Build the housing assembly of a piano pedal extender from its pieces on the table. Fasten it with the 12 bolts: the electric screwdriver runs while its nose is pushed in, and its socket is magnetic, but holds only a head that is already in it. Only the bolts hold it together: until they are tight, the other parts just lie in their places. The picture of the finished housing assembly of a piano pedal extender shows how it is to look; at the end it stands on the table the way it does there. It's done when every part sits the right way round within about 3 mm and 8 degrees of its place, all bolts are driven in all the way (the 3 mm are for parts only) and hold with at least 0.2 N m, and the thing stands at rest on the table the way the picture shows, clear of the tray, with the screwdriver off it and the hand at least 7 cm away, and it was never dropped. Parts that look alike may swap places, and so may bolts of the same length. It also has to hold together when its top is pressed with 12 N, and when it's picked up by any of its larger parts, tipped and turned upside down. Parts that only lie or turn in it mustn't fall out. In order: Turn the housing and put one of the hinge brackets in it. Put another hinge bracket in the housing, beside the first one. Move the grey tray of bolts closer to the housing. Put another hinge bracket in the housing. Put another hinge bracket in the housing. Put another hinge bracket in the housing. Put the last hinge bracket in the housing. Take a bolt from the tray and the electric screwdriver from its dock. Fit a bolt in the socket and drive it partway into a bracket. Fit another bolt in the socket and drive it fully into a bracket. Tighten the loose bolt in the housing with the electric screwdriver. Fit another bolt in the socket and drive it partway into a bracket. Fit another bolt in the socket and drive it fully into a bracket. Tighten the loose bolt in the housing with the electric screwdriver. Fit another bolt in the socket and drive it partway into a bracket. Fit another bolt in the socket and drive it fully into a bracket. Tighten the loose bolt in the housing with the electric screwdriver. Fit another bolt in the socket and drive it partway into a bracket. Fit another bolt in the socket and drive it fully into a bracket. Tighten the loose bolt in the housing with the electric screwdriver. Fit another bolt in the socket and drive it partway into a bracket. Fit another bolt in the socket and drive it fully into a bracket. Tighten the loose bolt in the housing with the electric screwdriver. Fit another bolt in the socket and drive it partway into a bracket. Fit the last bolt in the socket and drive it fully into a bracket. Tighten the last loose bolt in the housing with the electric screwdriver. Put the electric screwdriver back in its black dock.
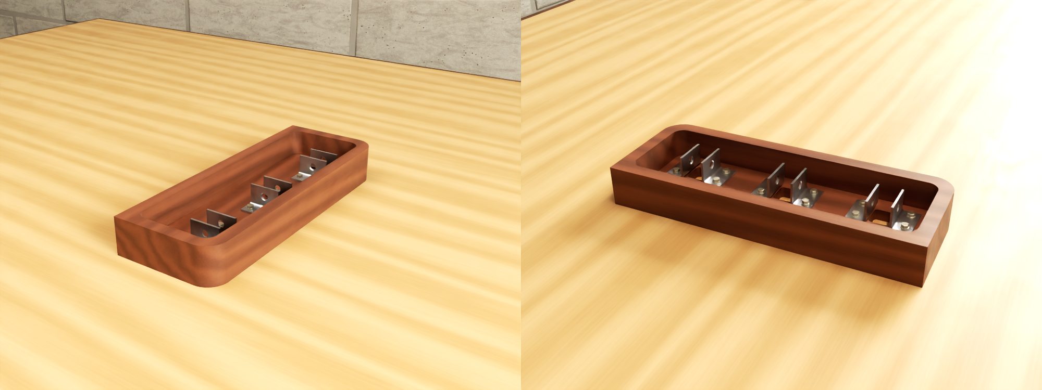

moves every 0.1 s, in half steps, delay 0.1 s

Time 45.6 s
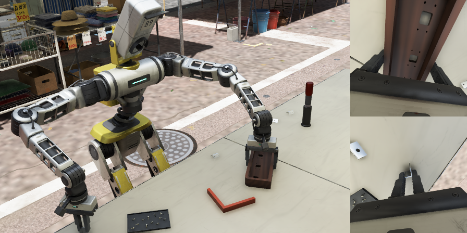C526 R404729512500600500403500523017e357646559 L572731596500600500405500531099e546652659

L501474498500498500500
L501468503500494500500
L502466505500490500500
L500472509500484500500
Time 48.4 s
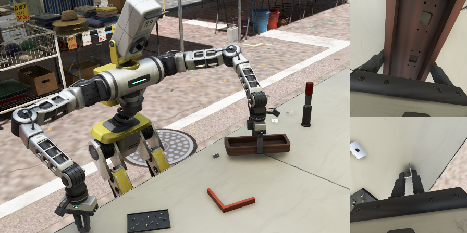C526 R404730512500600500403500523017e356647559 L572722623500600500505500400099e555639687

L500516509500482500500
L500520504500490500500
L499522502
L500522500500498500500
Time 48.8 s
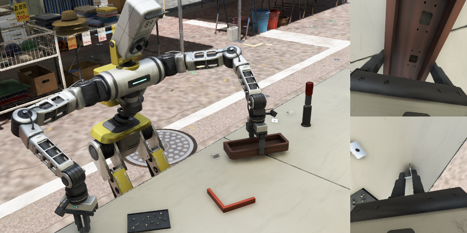C526 R404730512500600500403500523017e356647559 L573726625500600500521500402099e555641689

L500518500
L500510500
L500504500
hold
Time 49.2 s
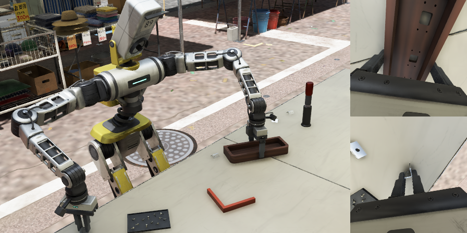C526 R404730512500600500403500523017e356647559 L573730625500600500522500402099e555643688

hold
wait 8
R500498500
R500492500500498500500 L500500500
R506482505500494500500
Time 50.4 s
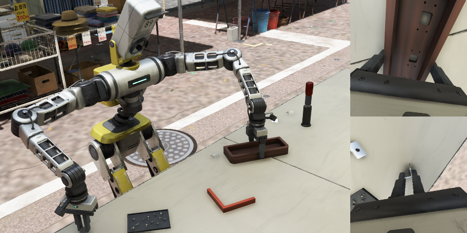C526 R405729512500600500403500522017e356647559 L573731625500600500521500402099e555643687

R521474516504484497500 L500502500
R539468529506472492500
R555466547508458489500
R569466559508448484500 L500502500500500500514
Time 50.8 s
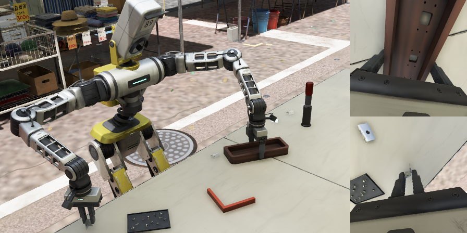C526 R411723517503600503400503506017e356647560 L573731625500600500521500402099e555644687

R577468563508440481500
R581470565507438479500
R582472568505438478500e520488488
R582474568503438477500 Le501506503
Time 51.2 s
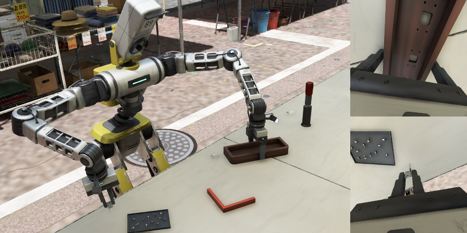C526 R428716531514598512409518462017e357646558 L573731625500600500522500402110e555644687

R582476568502440474500e528490485
R584478569501440471500
R584478569500440470500 L500492500
R584484569497442471500 L500486500
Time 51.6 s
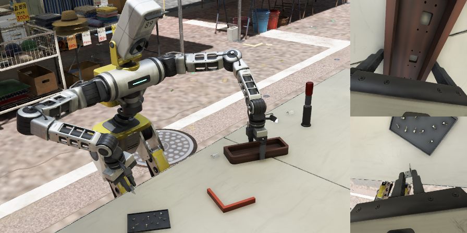C526 R446711546525594522441533426017e364643555 L573731625500600500522500402110e555645688

R582486568494442468500 L500472500
R582486568494444465500 L496458498499502502500
R581488565492446464500 L488448493498506504500
R581490565490446463500e554504483 L472444485495512506500
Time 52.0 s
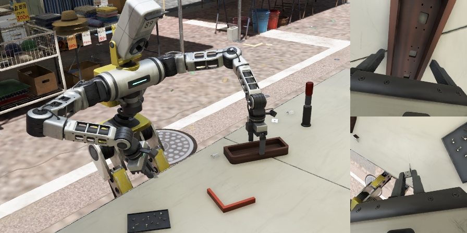C526 R464708561536588531487538408017e373644551 L572724625500600499520499402110e555642689

R581492565488446462500 L450442474487522511500
R581494565486448461500 L431446464481532515460
R581498565485450460500 L417454456477538517460
R579498564485454460500 L407458449472542519460
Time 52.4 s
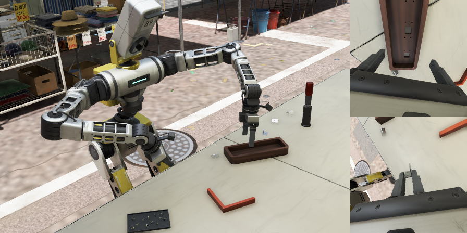C526 R482707576545580540535526410017e386646547 L560712618490599489502490401092e555638693

R571496558486458463500 L403462449467544519465
R557496546487466468500e546516499 L400468450467544516500
R538500531492478477500 L399472447465542515500
R520502517496488486500 L400476445461542514500
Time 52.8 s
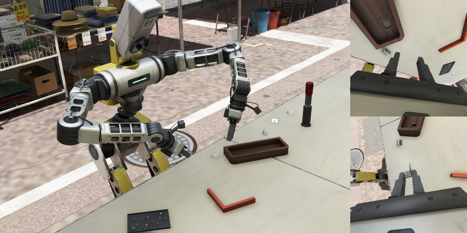C526 R496706588551572547564504423017e399650546 L538704607471592473472465411042e555639693

R508502506498496495500 L404482447459540510500
L407486449460536508500
R500498500500500500500 L414488457462532507500
L429490467468526506500
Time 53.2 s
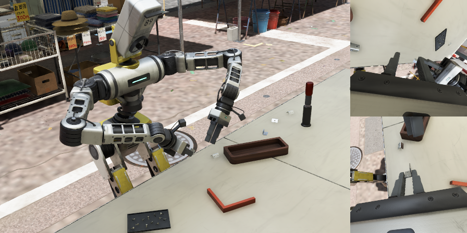C526 R498706589553571547566501425017e401652546 L517700596455579458453439436042e555644690

L451492477478518504500
L473496486486510502500
L489500494
hold
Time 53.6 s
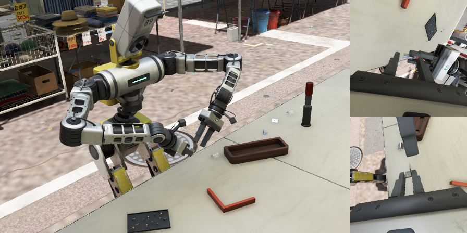C526 R498706589553571548567501425017e401652546 L508698592448571453447430452042e555648687

hold
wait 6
L498500499
L495504497
L489508494
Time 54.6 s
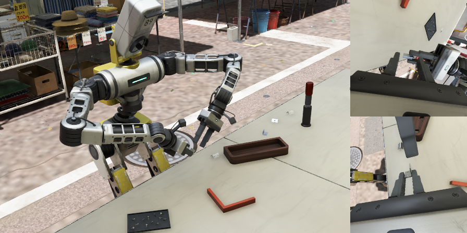C526 R498706589553571548566501425017e401652546 L507699592448571452448429452042e555649687

L484514492
L483516489
L487516491
L490514493498500499500
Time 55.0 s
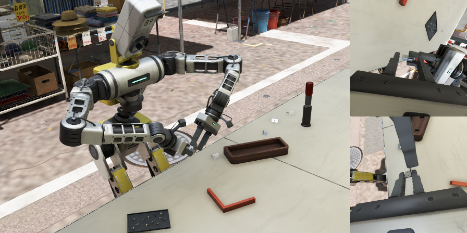C526 R498706589553571548566501425017e401652546 L504701590448571453448429452042e555650684

L494510495
L496506495
hold
hold
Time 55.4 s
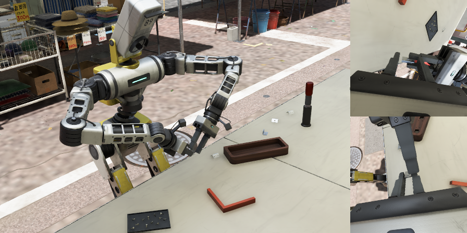C526 R498706589553571548566501425017e401652546 L503703589448571452447429453042e554650682

L500500500500498500497
hold
L500500500500500500500
L500500500500502500497
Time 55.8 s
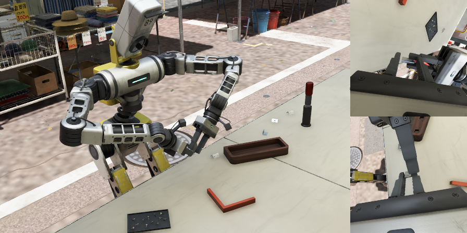C526 R498706589553571548566501425017e401652546 L503704589448571452448429452039e554650682

hold
L500500500500500500497
hold
L500500500500500500497
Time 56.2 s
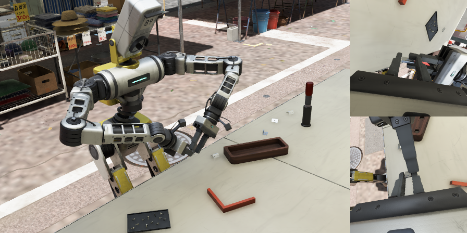C526 R498706589553571548566501425017e401652546 L503704589448571452448429453033e554651682

hold
L500500500500500500497
hold
hold
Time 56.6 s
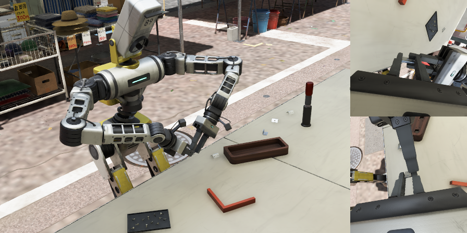C526 R498706589553571548566501425017e401652546 L503704589448571452448429453029e554651682

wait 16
R500500500500500500514
R500500500500500500513
hold
hold
hold
hold
hold
hold
R499498497
R493490492 L505496503
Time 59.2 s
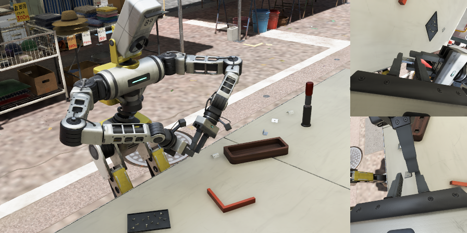C526 R498706589552571548567501425030e401652546 L503704589448571452448429453029e554651682

R485484485 L513490509503498499500
R475480474499502502500 L531486519510492498500
R468480458499504506500 L551488527516488499500
R457486444498506512500 L573492534523482499500
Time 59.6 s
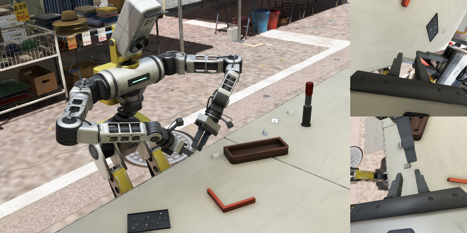C526 R494702585552571547566501424030e394650546 L508701592451573454449432447029e555648686

R449494430497510519512 L589498538529478497500
R443502418495514522500 L596500541530474495500
R442508413495516522500 L598502545531472493500
R443510411495516522500e470484505 L598504545531470493500
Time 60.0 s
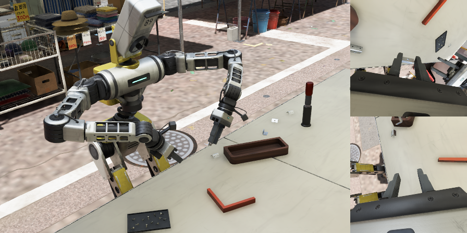C526 R484701571546578541559507420042e387648547 L525701599458582461457444429029e556645691

R445514412494516524500 L598506540531470493500
R442518413494516524500 L598512540530470491500
R437520413492518523500 L598518542528470490500
R437518413491518522500 L597518544526468489500
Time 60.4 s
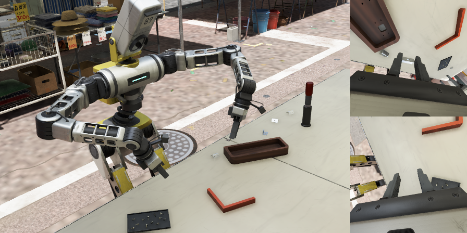C526 R471704551537587533547513413042e381645548 L546702608471592473473465410029e556640694

R438522411492518520500 L597522544524468488500
R440528412492518520500 L597528544523468487500
R440530412492518520500 L596532541523468487500
R442528413490518519500e507494499 L596536541522468484500
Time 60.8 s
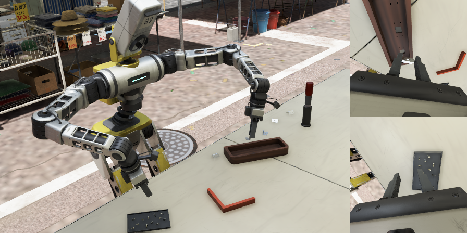C526 R457709532526594523532514406042e378645549 L568707618484598485495483402029e555640694

R442528413490518519500 L593536538519470485500
R443530416488520519500 L576536531514474487500
R442532417488520519500 L557538525510480489500
R442530417489518517500 L536536514506490492500
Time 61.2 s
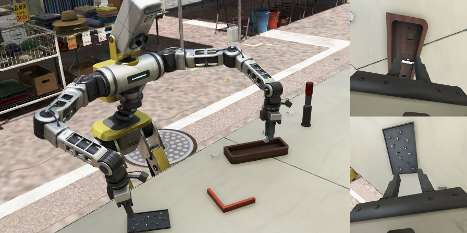C526 R444716513515598513516511402042e380645548 L588715626496600496516497401029e555641688

R443532418487518516500 L518538505505496496500
R451534425488516514500 L505538498
R459534436489514512500 L503532499
R472534454492510507500 L501524498498500499500
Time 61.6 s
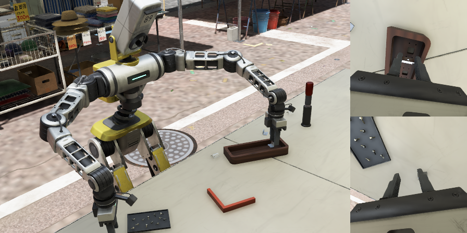C526 R432723495504600504502504400042e386648547 L593723628499600500521500402029e555645685

R483536473495506504500 L499514497
R493534487
R500528496497500501500
R500520500 L500500500
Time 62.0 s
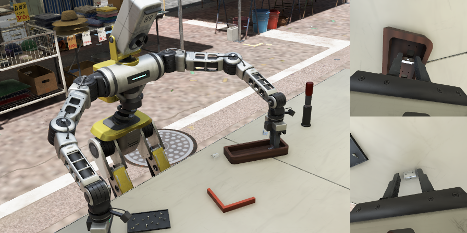C526 R427730488500600501496501400042e392653547 L593727627500600500522500402029e555647684

R500512500
R500506500
hold
hold
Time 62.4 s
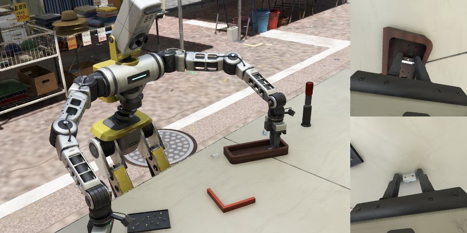C526 R427733488500600500497500400042e392654547 L593727627500600499521499402029e555647684

hold
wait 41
R500500500500500500483
L502502496
L501506494
